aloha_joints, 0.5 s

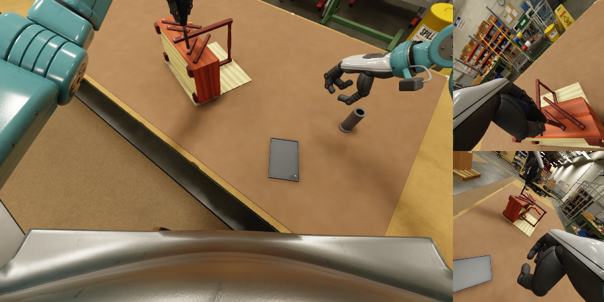R joints 36 48 -17 108 70 -80 -3, 489 -269 969, -8 12 -99, 82 57 0, 5, tips 18 33 107, 18 62 108, 7 43 74. L joints 82 8 -39 47 42 -72 -8, 714 133 1054, 7 6 -100, -88 48 -3, 24, tips 20 -17 125, 24 -58 126, 6 -55 125. Torso joints 317. Base. Camera 129 1 1353, 46 1 -89, 2 -100 0
[1.437, 0.145, -0.674, 0.816, 0.737, -1.258, -0.143, 0.25, 0.020, -0.017, 0.125, 0.024, -0.058, 0.126, 0.006, -0.055, 0.125, 0.633, 0.837, -0.292, 1.877, 1.216, -1.401, -0.055, 0.05, 0.018, 0.033, 0.107, 0.018, 0.062, 0.108, 0.007, 0.043, 0.074, 0.317, 0.000, 0.000, 0.000]

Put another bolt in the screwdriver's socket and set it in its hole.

[1.432, 0.146, -0.674, 0.824, 0.735, -1.259, -0.139, 0.10, 0.019, -0.037, 0.121, 0.022, -0.048, 0.123, 0.005, -0.044, 0.119, 0.632, 0.837, -0.291, 1.878, 1.216, -1.401, -0.055, 0.05, 0.019, 0.033, 0.106, 0.018, 0.062, 0.108, 0.007, 0.043, 0.073, 0.317, 0.000, 0.000, 0.000]
